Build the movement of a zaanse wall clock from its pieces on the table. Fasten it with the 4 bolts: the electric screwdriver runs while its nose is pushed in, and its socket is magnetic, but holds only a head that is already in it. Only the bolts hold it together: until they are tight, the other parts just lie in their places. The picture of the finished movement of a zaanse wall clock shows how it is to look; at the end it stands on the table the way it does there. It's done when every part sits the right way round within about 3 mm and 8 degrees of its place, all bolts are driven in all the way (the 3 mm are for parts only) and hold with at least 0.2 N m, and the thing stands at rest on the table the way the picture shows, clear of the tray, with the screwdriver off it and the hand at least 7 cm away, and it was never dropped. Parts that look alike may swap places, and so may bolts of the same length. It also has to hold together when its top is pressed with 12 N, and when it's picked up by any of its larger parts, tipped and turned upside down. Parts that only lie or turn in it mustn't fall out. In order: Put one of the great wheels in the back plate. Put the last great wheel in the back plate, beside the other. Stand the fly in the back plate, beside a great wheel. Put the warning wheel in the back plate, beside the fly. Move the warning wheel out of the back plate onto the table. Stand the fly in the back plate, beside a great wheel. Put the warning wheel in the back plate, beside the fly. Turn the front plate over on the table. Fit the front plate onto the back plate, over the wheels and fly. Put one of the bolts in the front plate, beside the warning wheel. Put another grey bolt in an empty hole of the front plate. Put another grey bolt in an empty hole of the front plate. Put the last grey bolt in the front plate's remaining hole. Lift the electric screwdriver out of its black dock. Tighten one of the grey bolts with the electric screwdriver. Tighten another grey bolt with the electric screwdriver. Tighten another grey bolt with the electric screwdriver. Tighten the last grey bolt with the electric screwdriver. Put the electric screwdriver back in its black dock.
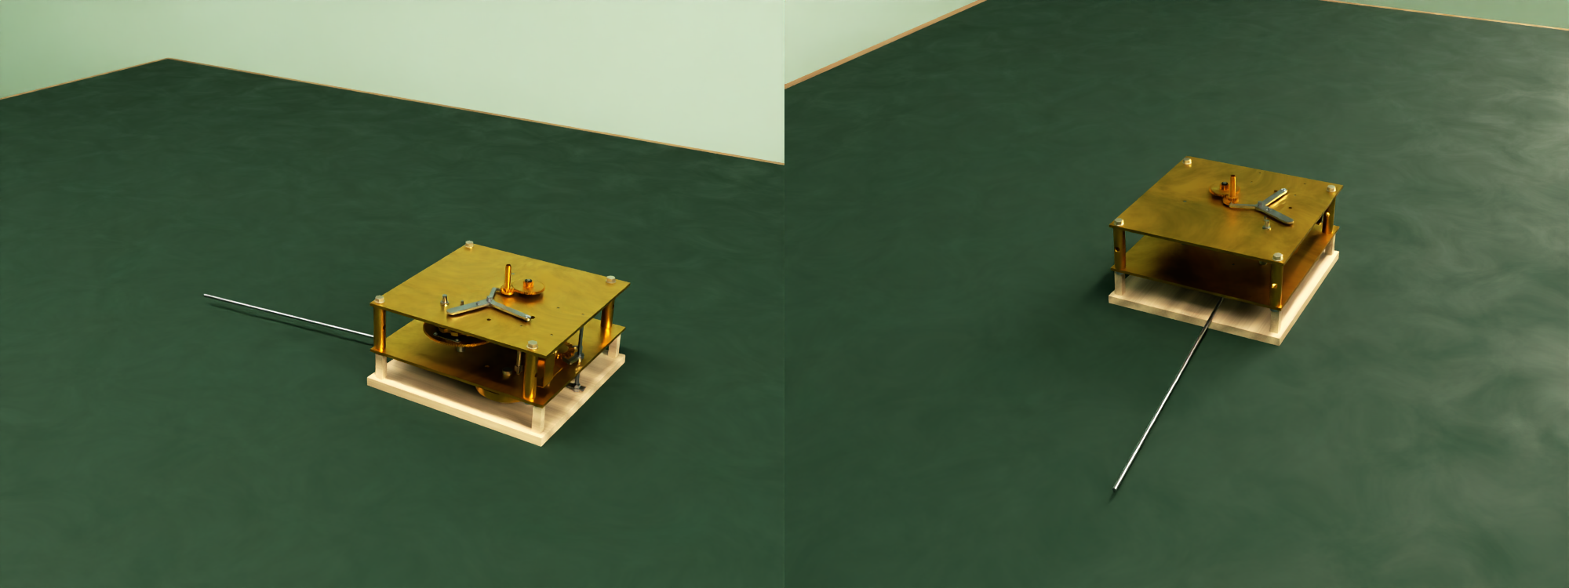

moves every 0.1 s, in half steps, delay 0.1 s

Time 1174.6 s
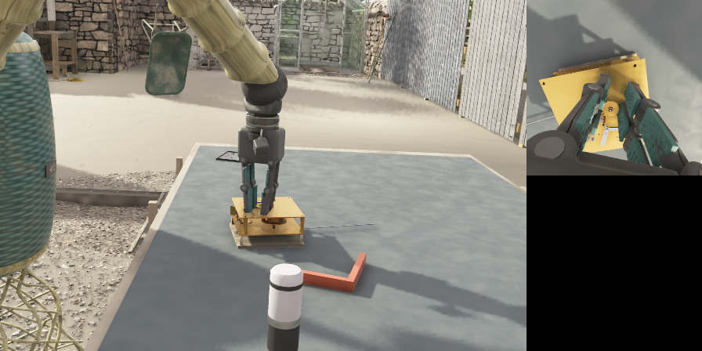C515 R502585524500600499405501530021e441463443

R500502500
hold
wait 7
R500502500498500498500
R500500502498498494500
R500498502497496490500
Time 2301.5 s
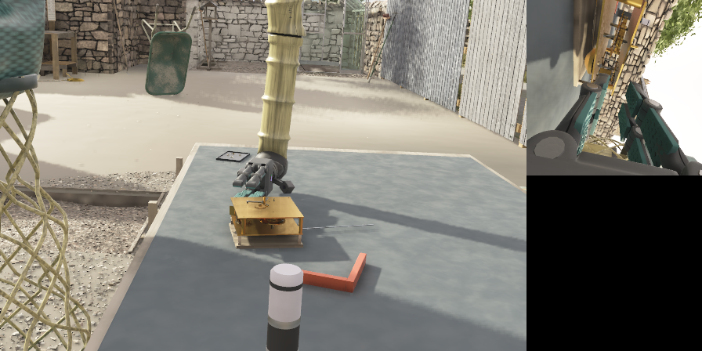C515 R494590557474502403499400498024e508468611

R510500499500514500500
R508500499498512500500
R508498497498512500500
R506498497498510500500
R503498494498508500500
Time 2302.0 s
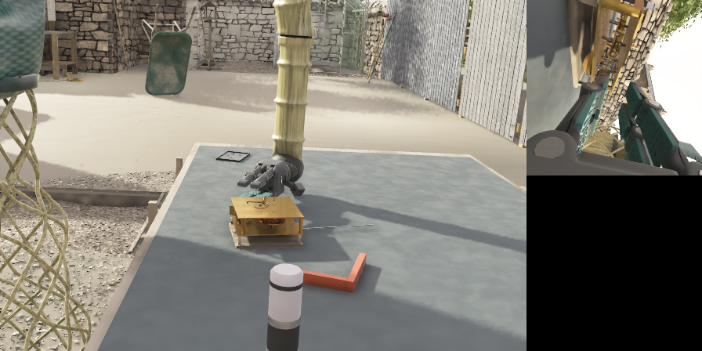C515 R497589556462502407498400499024e512468605

R499500490
R497500488500502500500
R493498491
R493498491
R495500492
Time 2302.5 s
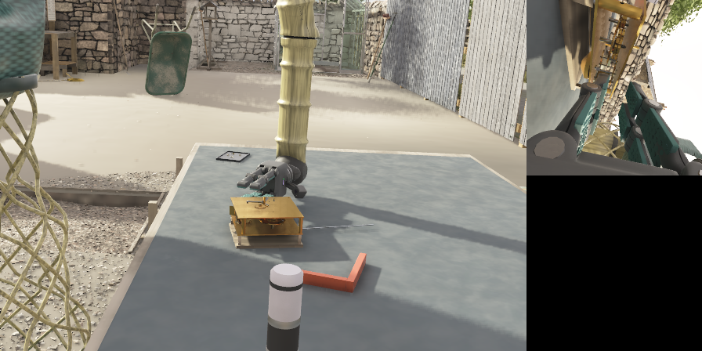C515 R497589554460501408499400500024e513469603

R497500494
hold
hold
R498498500
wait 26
R498498498
R495496492
